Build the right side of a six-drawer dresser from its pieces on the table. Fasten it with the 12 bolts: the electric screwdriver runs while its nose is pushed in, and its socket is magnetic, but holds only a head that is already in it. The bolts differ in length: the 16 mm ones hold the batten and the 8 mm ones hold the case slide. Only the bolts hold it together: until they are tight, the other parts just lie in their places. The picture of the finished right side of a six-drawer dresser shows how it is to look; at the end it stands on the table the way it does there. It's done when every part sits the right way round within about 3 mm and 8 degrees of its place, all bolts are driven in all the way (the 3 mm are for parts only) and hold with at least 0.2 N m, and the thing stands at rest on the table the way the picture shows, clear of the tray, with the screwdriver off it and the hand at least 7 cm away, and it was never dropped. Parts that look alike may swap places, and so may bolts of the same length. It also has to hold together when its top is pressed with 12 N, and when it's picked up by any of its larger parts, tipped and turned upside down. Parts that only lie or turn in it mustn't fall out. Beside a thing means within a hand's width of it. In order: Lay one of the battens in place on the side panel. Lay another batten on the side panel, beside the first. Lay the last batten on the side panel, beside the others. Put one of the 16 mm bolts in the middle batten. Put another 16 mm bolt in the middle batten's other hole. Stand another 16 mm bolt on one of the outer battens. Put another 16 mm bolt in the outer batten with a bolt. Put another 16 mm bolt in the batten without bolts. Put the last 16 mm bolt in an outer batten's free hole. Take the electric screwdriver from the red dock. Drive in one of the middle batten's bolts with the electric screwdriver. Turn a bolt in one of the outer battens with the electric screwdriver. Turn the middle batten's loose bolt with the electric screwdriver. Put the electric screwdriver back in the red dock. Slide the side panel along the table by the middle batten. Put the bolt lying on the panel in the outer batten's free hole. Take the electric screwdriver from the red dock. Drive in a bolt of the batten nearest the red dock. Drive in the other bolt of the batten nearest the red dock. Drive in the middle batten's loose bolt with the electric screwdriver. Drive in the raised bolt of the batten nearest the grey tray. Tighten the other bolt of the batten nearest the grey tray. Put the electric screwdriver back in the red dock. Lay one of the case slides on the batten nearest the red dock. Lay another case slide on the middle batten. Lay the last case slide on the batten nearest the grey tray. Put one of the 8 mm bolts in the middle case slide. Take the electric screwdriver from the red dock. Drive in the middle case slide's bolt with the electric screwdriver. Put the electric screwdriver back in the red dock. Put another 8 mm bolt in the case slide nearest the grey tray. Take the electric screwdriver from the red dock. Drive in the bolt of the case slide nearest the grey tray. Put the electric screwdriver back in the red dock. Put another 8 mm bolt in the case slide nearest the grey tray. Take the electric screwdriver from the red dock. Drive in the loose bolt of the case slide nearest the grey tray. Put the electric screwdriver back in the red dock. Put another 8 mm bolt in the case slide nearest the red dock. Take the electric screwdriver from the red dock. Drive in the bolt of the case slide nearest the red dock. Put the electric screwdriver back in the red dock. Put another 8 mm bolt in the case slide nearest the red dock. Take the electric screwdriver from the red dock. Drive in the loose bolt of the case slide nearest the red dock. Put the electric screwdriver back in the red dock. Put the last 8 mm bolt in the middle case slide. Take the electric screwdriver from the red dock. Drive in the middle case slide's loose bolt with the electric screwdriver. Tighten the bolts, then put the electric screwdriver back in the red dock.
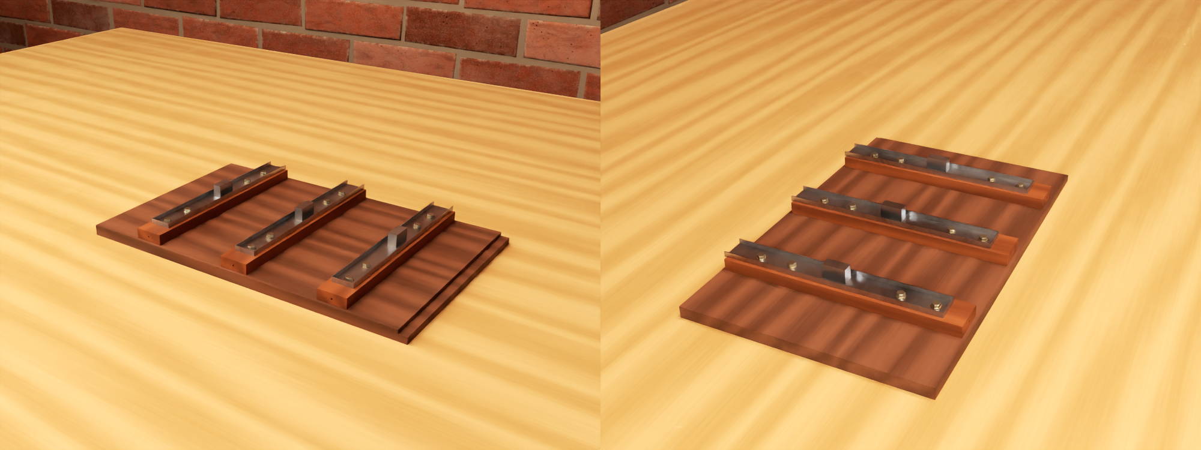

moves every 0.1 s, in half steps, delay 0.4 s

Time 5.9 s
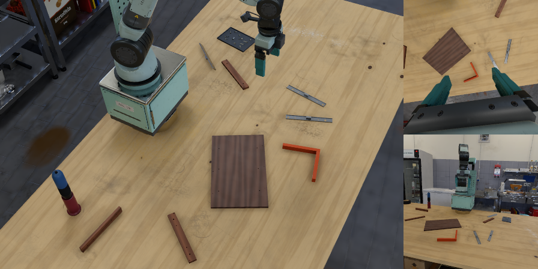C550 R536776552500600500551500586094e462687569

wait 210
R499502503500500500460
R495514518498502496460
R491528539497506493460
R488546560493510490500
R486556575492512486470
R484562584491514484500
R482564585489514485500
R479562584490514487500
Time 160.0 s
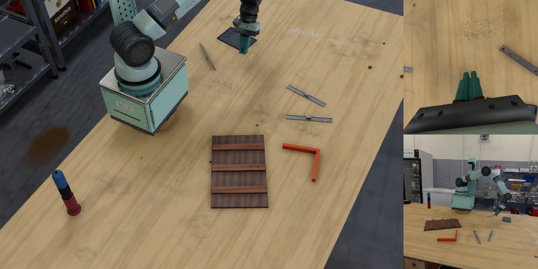C550 R521848645484590460409502541005e497735624

R517486384475502512500
R517488382476504511500
R514492381476504511500
R512494382475502512500
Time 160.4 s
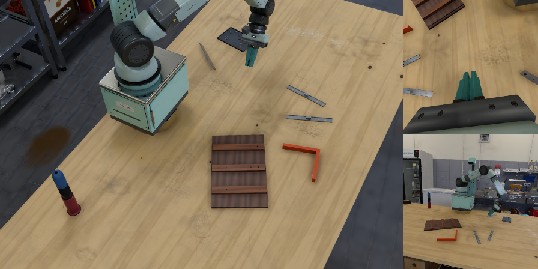C550 R526845622476581447410501543005e501735617

R509494384475502513500
R508494387477502513500
R505496386476504511500
R503496382475502512500
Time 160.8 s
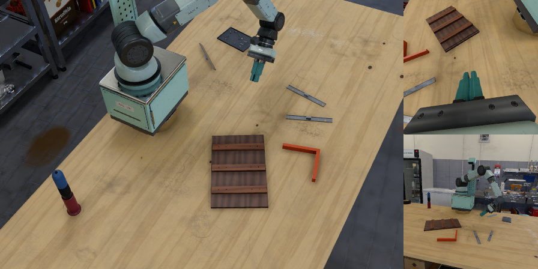C550 R529842598468569435411501545005e505737610

R501498383475502513500
R502502385477502513500
R501506383477504513500
R500506384477502513500
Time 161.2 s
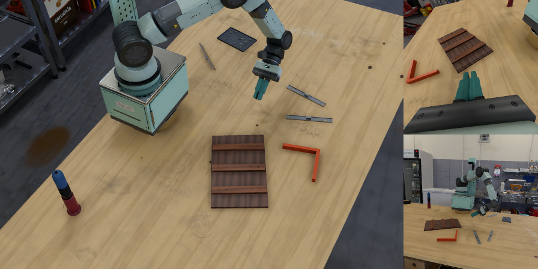C550 R530841574461554425412501547005e510742604

R496508385477502513500
R495510388477502513500
R493512398477502513500
R492516405479502512500
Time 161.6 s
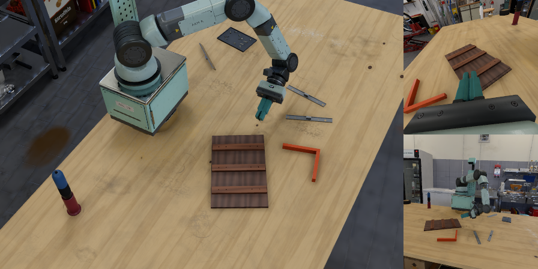C550 R530842550455537419413500549005e514750597

R495522426483500510500
R496528443487500506500
R498532466493500503500
R498532486
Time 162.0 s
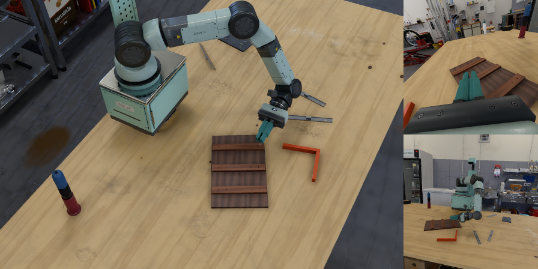C550 R529844527450519415414500551005e517763588

R499524498
hold
R500504500
hold
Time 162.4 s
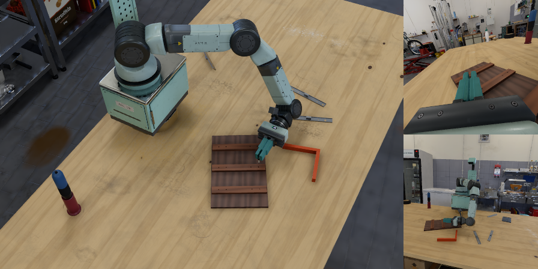C550 R527849514449508415414501552005e518775582

hold
hold
hold
hold
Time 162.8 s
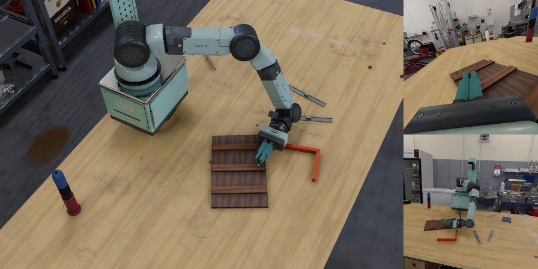C550 R527852514449508414414501551005e518778582

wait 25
R500502500
R500506500
R500508500
R500506500
R500504500
R500504500
R500504500
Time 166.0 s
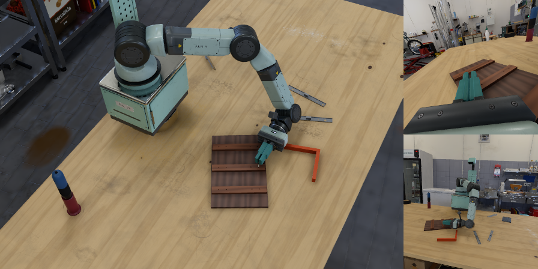C550 R527853514449508414414501551005e518779582

R500506500
R500500500500500500500
hold
hold
